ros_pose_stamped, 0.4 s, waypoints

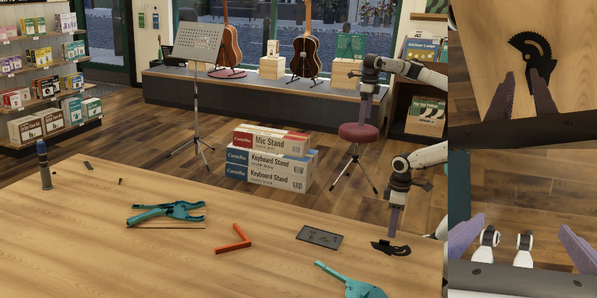R 486 -64 275, 0 0 -100, -1 -100 0, 128. L 269 463 54, -1 0 -100, -6 100 0, 27. Base. Camera 210 1868 868, 42 -83 -37, -89 -46 1
right_pose: {position: {x: 0.4862, y: -0.0640, z: 0.2755}, orientation: {x: -1.000, y: 0.003, z: 0.001, w: 0.001}}
right_gripper: {position: 0.1280}
left_pose: {position: {x: 0.2691, y: 0.4628, z: 0.0540}, orientation: {x: 0.032, y: -0.999, z: 0.001, w: 0.003}}
left_gripper: {position: 0.0268}
base: {forward: 0.0000, left: 0.0000, turn_left: 0.000}

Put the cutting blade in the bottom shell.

right_pose: {position: {x: 0.4857, y: -0.0640, z: 0.2758}, orientation: {x: -1.000, y: 0.003, z: 0.000, w: 0.001}}
left_pose: {position: {x: 0.2709, y: 0.4648, z: 0.0522}, orientation: {x: 0.032, y: -0.999, z: 0.001, w: 0.002}}
left_gripper: {position: 0.0298}
base: {forward: -0.0002, left: 0.0000, turn_left: 0.000}
